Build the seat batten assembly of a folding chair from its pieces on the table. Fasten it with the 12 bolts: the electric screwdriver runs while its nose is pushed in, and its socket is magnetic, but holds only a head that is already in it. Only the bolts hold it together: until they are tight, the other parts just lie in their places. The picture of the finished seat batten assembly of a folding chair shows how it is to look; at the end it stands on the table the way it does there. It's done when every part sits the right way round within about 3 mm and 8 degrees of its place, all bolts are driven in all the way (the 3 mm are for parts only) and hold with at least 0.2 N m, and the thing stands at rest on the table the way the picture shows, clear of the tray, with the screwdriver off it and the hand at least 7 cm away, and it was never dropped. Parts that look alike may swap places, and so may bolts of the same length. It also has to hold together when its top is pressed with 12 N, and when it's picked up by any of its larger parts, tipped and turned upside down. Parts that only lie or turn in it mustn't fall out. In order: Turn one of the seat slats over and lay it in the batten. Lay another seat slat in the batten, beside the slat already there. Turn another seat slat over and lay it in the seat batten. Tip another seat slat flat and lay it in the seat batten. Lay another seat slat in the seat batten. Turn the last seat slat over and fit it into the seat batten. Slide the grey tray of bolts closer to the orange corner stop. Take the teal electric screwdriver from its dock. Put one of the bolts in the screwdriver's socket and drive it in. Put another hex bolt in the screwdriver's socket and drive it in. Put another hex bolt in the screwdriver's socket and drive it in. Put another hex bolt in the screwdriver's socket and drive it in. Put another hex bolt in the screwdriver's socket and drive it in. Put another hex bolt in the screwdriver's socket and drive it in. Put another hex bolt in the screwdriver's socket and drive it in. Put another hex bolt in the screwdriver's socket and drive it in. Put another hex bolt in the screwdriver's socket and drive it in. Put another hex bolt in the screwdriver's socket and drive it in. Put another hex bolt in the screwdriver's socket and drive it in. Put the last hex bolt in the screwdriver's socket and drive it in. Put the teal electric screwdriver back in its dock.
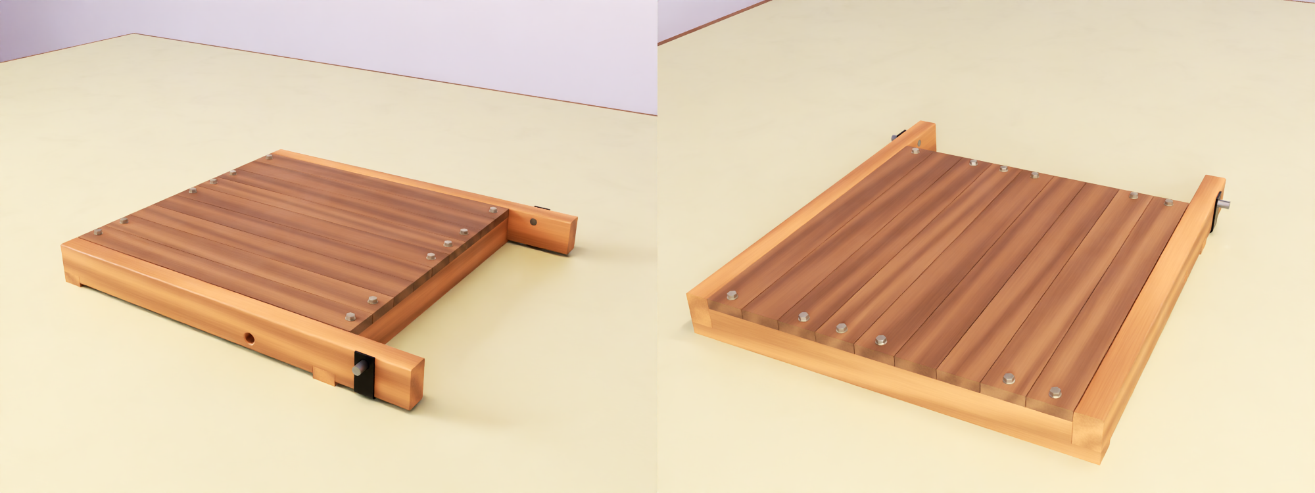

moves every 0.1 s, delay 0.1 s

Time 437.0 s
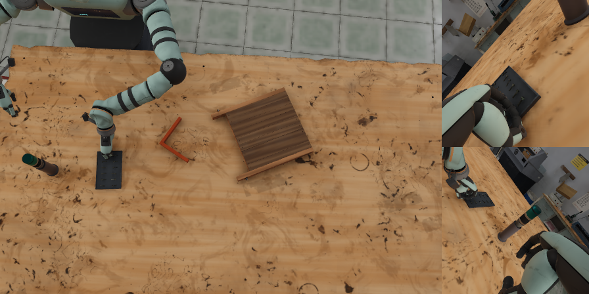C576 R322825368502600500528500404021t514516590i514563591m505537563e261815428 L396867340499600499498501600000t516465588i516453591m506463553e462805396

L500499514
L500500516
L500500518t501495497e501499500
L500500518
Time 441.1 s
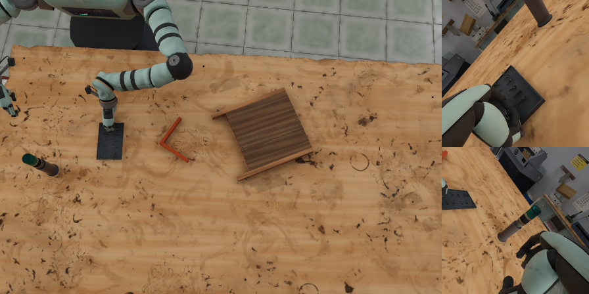C576 R322825369502600500528500404021t514516590i514563591m505537563e261815428 L395867366499600499498501600000t515462587i517458588m505464562e467802399

hold
hold
hold
hold
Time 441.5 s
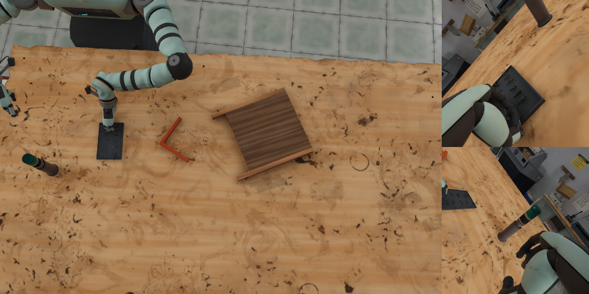C576 R322825369502600500528500404021t514516590i514563591m505537563e261815428 L395867366499600499498501600000t515462587i517458588m505464562e467802399

hold
hold
hold
hold
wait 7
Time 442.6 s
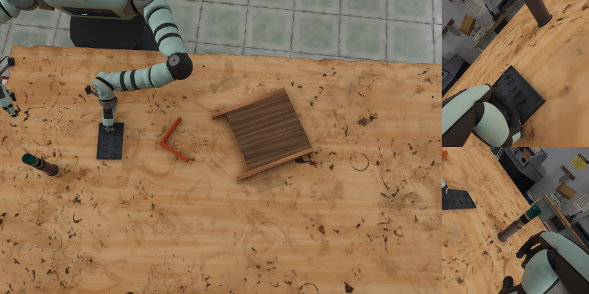C576 R322825369502600500528500404021t514516590i514563591m505537563e261815428 L395867366499600499498501600000t515462587i517458588m505464562e467802399

hold
hold
hold
hold
hold
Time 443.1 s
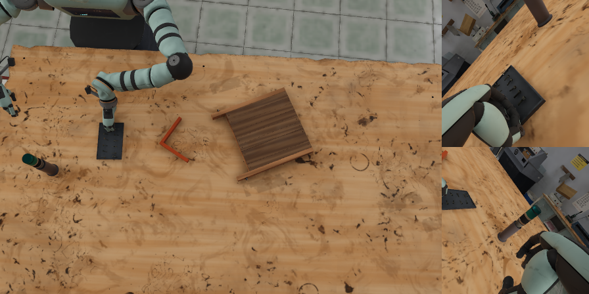C576 R322825369502600500528500404021t514516590i514563591m505537563e261815428 L395867366499600499498501600000t515462587i517458588m505464562e467802399

hold
hold
hold
hold
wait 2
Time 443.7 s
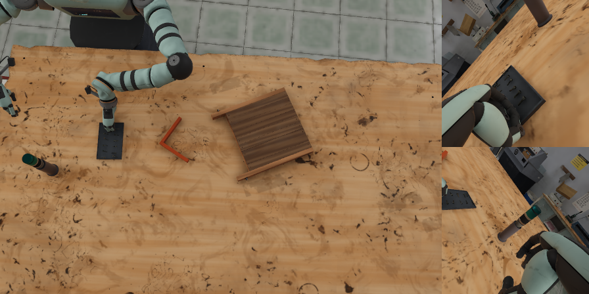C576 R322825369502600500528500404021t514516590i514563591m505537563e261815428 L395867366499600499498501600000t515462587i517458588m505464562e467802399

hold
hold
hold
hold
